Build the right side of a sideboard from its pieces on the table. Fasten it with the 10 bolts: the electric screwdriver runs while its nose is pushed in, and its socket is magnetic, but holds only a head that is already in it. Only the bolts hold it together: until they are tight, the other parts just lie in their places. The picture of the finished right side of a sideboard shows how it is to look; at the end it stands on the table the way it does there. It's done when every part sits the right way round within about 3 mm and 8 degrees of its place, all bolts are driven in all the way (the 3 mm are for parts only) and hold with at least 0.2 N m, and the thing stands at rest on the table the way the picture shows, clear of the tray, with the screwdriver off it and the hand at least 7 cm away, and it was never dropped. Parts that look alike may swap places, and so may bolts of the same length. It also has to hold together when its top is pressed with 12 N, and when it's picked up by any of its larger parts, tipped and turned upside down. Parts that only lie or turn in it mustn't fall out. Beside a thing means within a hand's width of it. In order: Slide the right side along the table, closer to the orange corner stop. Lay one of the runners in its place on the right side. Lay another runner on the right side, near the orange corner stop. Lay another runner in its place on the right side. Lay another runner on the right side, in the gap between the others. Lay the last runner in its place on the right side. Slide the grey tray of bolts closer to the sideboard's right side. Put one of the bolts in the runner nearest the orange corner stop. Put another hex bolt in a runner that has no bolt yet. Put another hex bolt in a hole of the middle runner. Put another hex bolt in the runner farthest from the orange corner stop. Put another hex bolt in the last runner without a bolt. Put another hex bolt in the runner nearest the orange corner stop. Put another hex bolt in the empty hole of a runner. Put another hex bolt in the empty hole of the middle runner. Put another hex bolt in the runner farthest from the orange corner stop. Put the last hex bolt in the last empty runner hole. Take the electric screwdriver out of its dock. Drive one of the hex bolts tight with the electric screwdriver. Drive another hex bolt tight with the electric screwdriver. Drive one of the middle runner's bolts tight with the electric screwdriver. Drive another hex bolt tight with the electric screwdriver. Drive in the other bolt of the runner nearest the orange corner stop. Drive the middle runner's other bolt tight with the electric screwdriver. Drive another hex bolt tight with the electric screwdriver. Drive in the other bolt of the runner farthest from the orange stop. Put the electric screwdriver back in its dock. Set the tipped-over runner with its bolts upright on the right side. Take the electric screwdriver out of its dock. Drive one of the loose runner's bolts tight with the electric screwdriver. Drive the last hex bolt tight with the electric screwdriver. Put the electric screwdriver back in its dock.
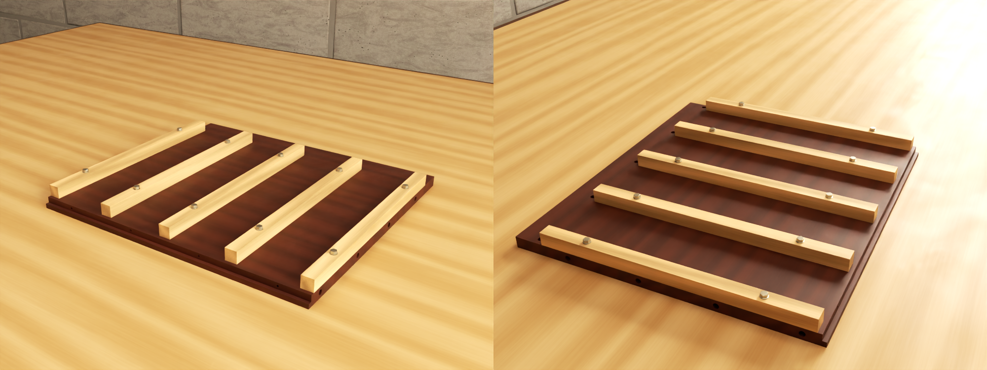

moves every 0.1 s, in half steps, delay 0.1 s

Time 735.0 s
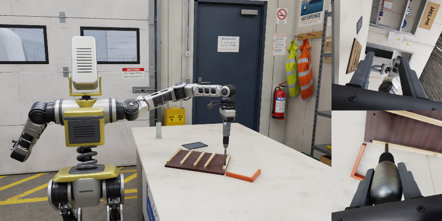C511 R579594576500600500491500600035e522544621 L369588663598500521500400500040e307624589

hold
hold
hold
hold
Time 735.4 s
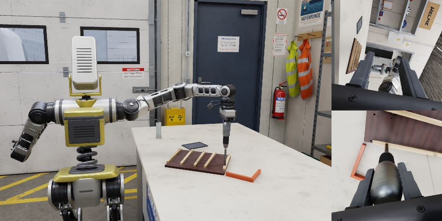C511 R579594576500600500491500600035e522544621 L369588663598500521500400500040e307624589

hold
hold
hold
R500506500
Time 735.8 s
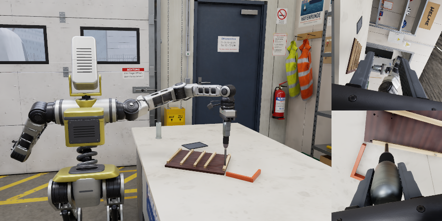C511 R579594576500600500491500600035e522544621 L369588663598500521500400500040e307624589

R500500500
R500496500502496501500
R498496499500492500500
R498486499500492500500
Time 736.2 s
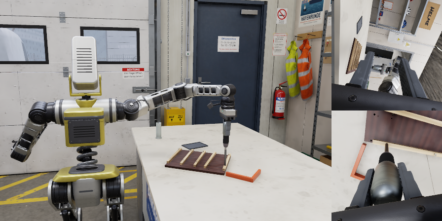C511 R579593576500600500490500599035e522544621 L369588663598500521500400500040e307624589

R500462500
R502450504499498502500
R504472514500496500500
R507492529500490500500
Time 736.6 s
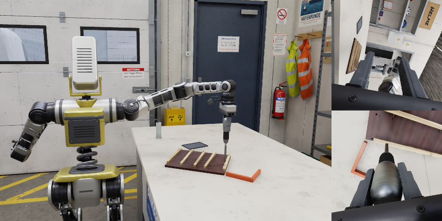C511 R579587576500600500486500599035e522543620 L369588663598500521500400500040e307624589

R515498548500484500500
R521496566500478500500
R525496580500472500500
R526496588501470498500
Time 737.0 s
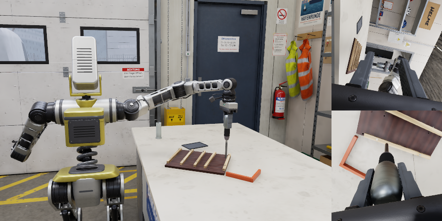C511 R582586584500600500477500597035e521542623 L369588663598500521500400500040e307624589

R527498591501470498500
R526500585500472500500
R524498576500474500500
R518498561503478500500
